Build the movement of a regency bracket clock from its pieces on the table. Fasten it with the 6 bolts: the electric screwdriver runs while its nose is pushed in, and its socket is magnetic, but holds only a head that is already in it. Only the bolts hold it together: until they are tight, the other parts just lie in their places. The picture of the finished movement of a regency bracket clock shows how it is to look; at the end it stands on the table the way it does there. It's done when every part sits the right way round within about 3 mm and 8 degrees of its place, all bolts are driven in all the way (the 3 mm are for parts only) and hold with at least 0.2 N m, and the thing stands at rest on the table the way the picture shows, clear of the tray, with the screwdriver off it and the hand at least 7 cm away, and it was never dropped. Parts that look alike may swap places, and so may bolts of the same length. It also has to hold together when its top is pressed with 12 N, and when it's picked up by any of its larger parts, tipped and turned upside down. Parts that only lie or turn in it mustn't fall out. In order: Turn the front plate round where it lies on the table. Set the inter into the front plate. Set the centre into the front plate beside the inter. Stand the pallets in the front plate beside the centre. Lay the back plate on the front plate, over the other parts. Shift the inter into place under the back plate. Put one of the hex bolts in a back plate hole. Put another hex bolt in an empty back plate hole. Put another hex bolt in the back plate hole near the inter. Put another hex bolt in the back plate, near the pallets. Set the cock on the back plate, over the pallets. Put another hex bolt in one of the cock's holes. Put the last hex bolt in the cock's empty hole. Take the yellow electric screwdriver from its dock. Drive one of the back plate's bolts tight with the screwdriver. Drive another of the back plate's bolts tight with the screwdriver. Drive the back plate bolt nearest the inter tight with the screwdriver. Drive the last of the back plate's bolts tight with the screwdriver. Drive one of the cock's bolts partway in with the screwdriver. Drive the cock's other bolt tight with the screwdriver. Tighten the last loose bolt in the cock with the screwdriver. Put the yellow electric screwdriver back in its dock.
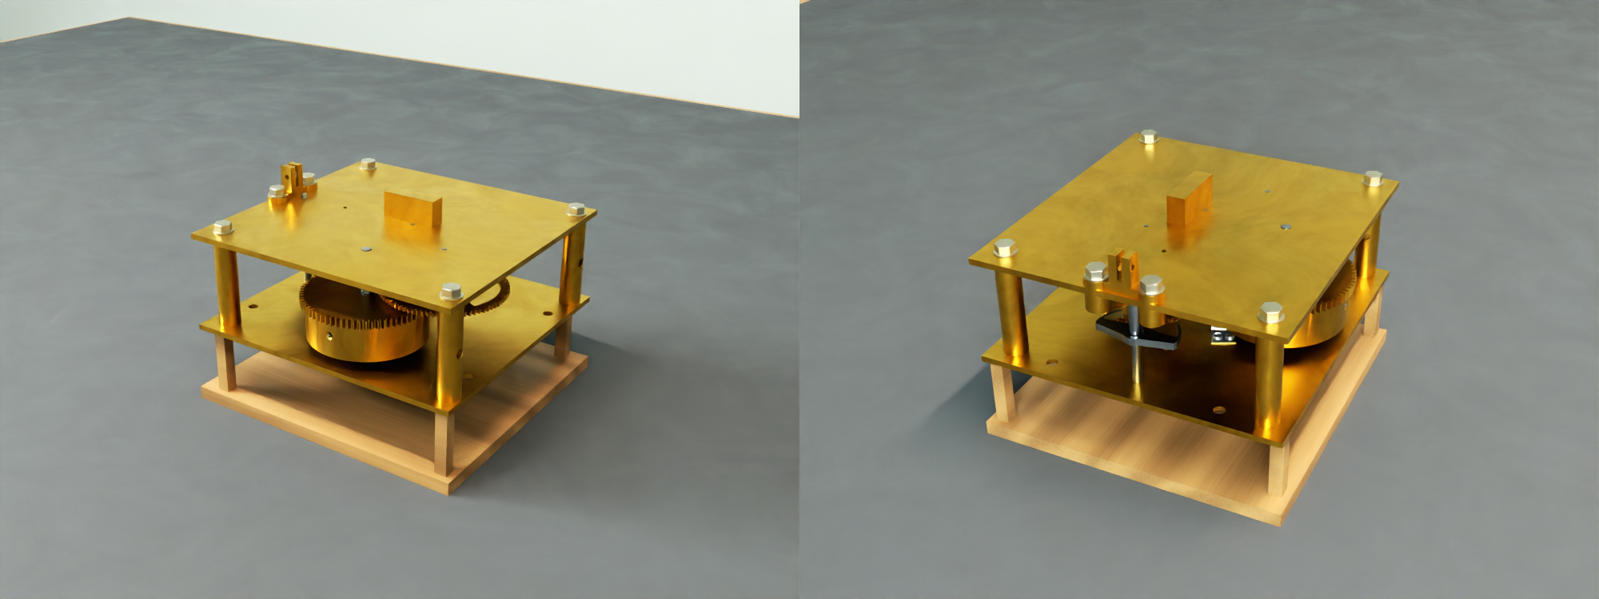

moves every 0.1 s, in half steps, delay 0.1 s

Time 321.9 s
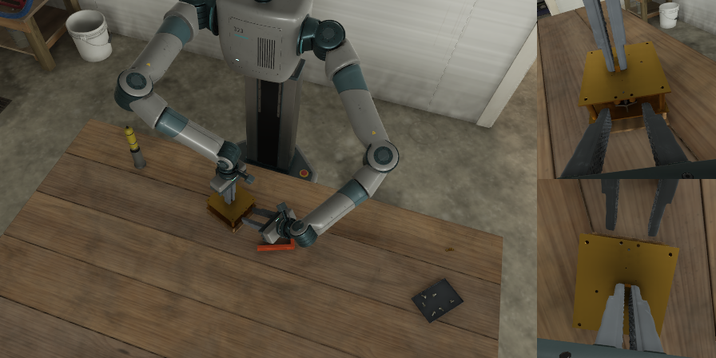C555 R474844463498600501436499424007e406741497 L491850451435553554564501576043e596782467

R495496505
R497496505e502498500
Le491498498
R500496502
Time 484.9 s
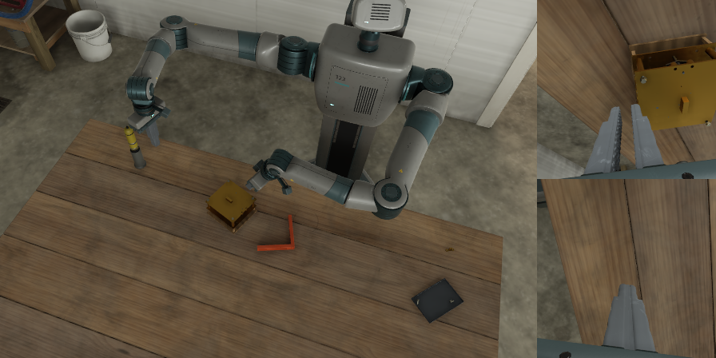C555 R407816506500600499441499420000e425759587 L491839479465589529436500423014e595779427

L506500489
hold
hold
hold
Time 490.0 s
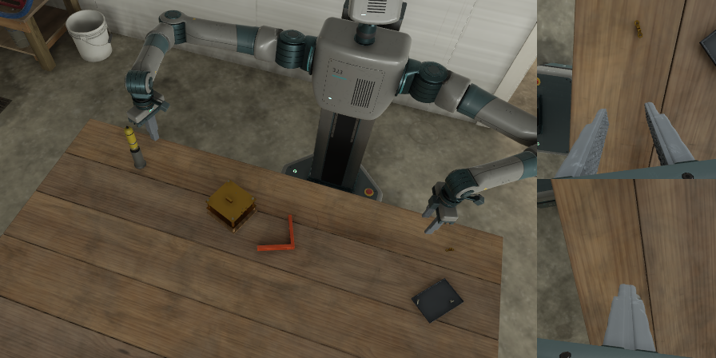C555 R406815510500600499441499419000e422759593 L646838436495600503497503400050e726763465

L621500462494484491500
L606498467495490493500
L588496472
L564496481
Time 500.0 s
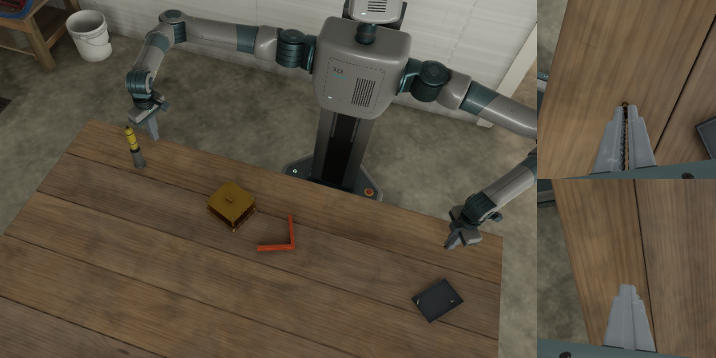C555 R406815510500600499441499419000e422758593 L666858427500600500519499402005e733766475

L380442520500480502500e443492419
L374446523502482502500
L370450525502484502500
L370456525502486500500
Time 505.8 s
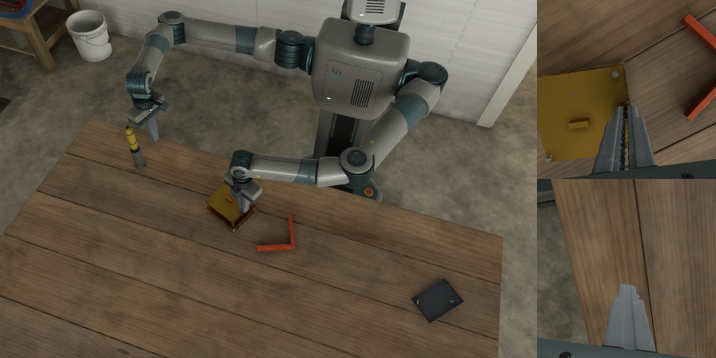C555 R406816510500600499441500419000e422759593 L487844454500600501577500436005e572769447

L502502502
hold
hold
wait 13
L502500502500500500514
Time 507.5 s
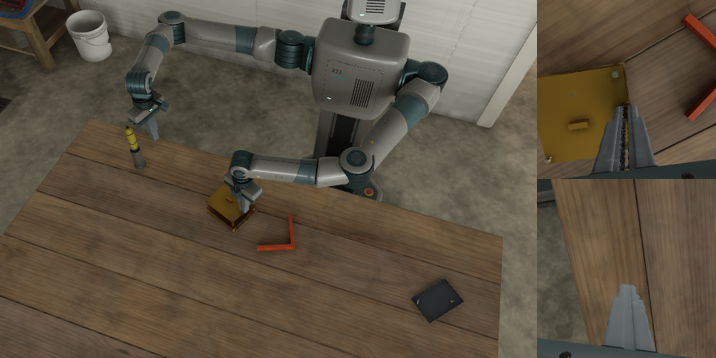C555 R406816510500600499441500419000e422759593 L487845454500600500577500436005e572769447

L502500502500500500513
hold
L500484502
L500468502e493476504
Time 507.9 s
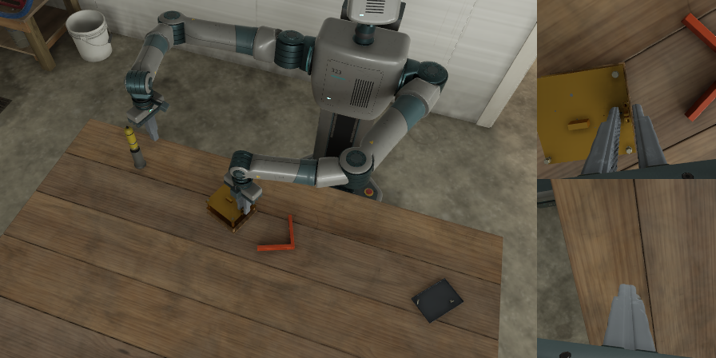C555 R406816510500600499441500419000e422759593 L487845454500600500577500436018e572769447

L500456502
L502454502
L502464502
hold
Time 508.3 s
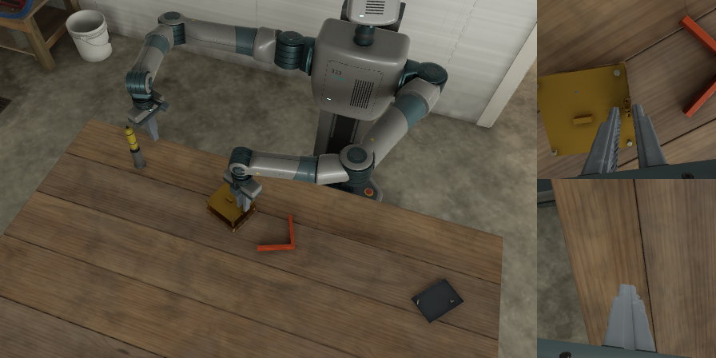C555 R406816510500600499441499419000e422760593 L487840454500600500577500436018e572765447

L504490501
hold
hold
hold
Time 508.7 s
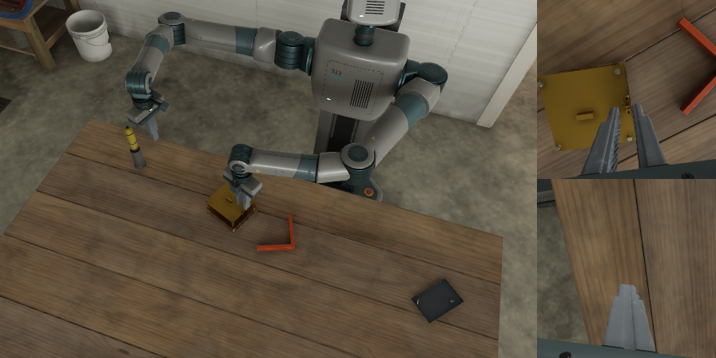C555 R406816510500600499441500419000e422760593 L487837454500600501577500436018e572764447

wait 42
L502498502498500500494
L519496492500500498500
L545496481501504494500
L576494463504506487500
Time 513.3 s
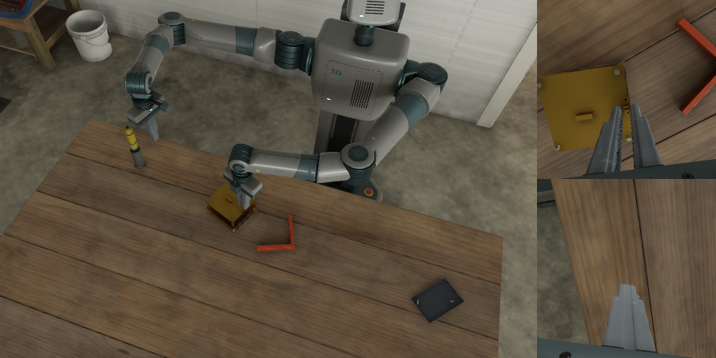C555 R406816510500600499441500419000e422760593 L488837453501600500577499436012e572764446

L601494452507510482500
L617494442508512480500e564496455
Re499494496 L627496442508512480500
L633496441508512480500
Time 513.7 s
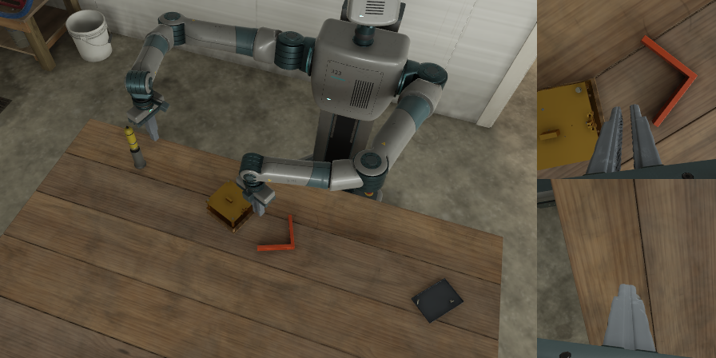C555 R406816510500600499441499419000e422760593 L503837446510599503573495432012e580764440

L635496441508512480500
L633500441508512480500
L632500444508512480500
L628498444509510482500
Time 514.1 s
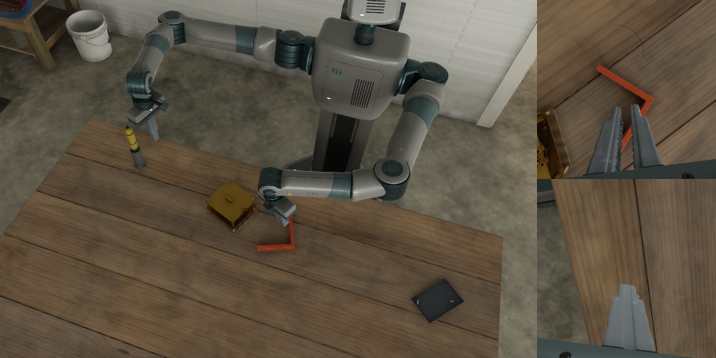C555 R406816510500600499441500419000e422759593 L524837436520598506567491427012e594762432

L625500443509510482500
L627500440509510482500
L631498440509512482500e573496477
Re499498496 L631498440509510482500e569476480
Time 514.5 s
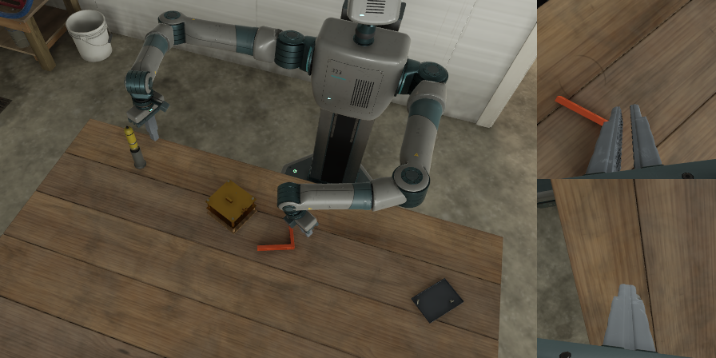C555 R406816510500600499441500419000e422759593 L543837426530595509562488422012e607763427

L629498440509510482500e566468483
Re499504494 L629502440509510482500
L628502438511510484500e559482488
L628506436511510484500e553476492
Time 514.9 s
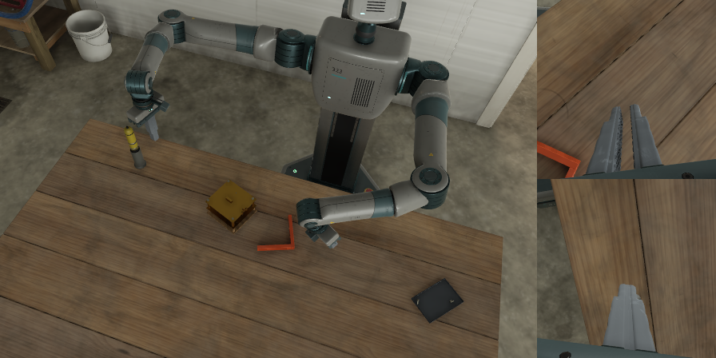C555 R406816510500600499441499419000e423758593 L564837417539591512556487418012e619759424

L626504435511510484500
L626506436511510484500e546488495
Re499502494 L628510436511510482500
L630512436511510482500
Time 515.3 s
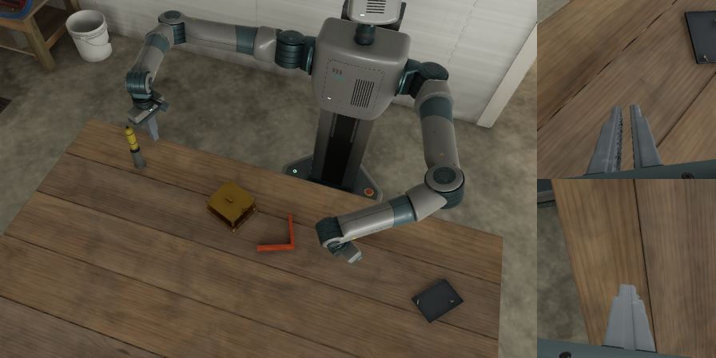C555 R406816510500600499441499419000e422759593 L584839406548587516550488415012e628756423

L630512434511510482500
L628514436511510484500
L629514440511510484500
L627516442513510481500e526520499
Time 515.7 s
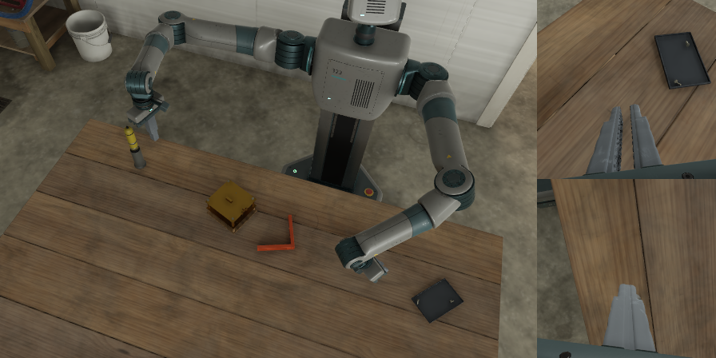C555 R406816510500600499441499419000e422759593 L604841396556581518545489411012e636757422

L625518443513510481500
L626520445515510481500
L628522448515510481500
L631526450517510480500
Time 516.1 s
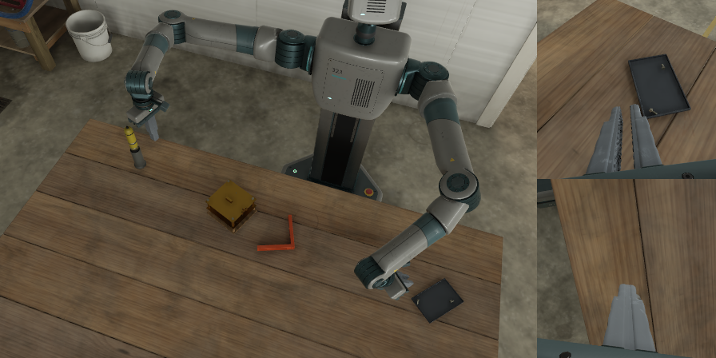C555 R406816510500600499441499419000e423759593 L623844386565573521539492408012e641761422

L627532451516512478500e494546501
L620540456516512478500
L611544462516512478500
L595548473513508483500
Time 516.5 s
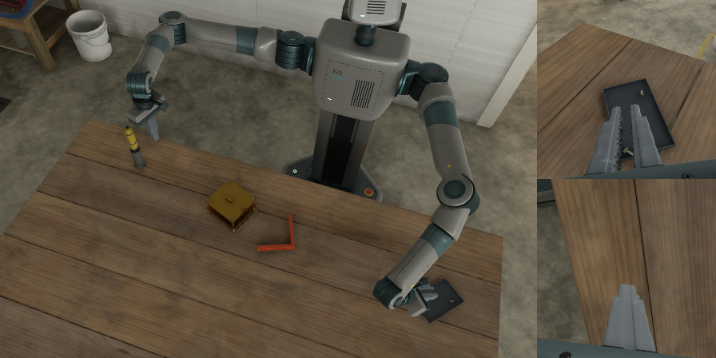C555 R406816510500600499441499419000e423760593 L643850379574563524534497406012e642768422

L580554484
L562552496
L548544505
L532530506
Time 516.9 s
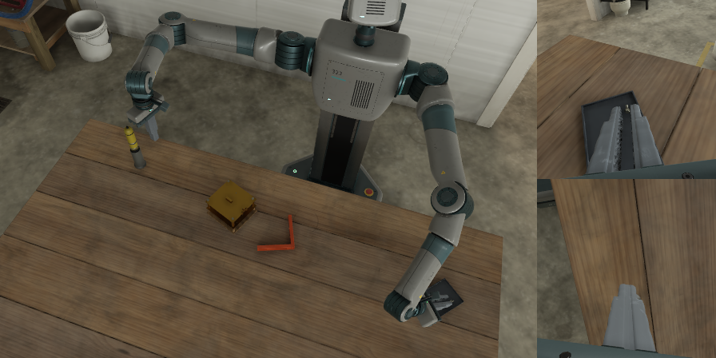C555 R406815510500600499441499419000e422760593 L656858376578557526531500405012e642777423

hold
hold
hold
hold
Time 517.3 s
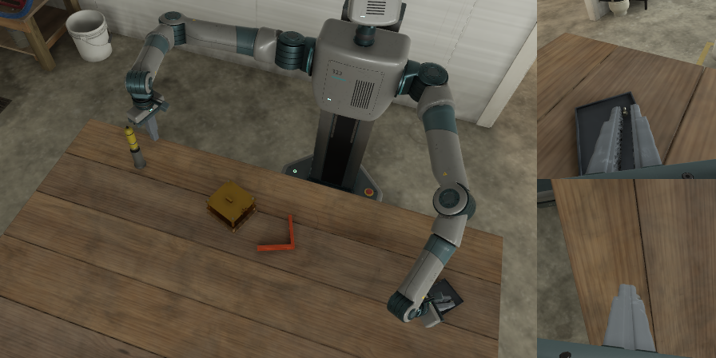C555 R406816510500600499441500419000e422760593 L658861376578557525531500405012e644779423

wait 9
L505502503
L509504504
L516510507
L520512510
L523514512
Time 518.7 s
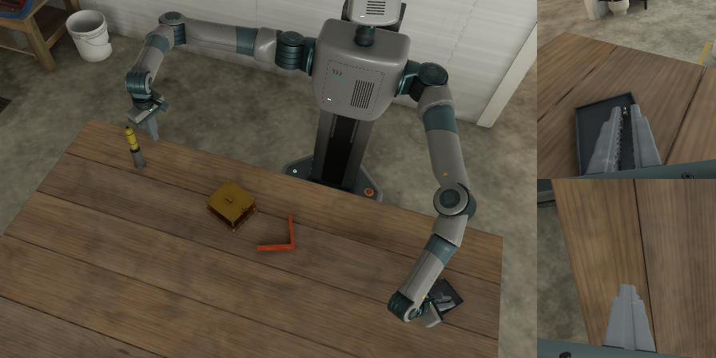C555 R406816510500600499441500419000e422760593 L659862377578557525531500405012e645779424

L521512512
L516510511
hold
L507502507
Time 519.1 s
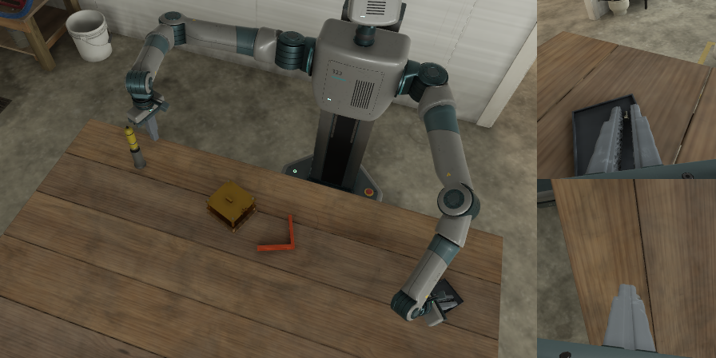C555 R406816510500600499441500419000e422760593 L662864378578557525531499405012e648780424

hold
hold
hold
L502502502500498502488
hold
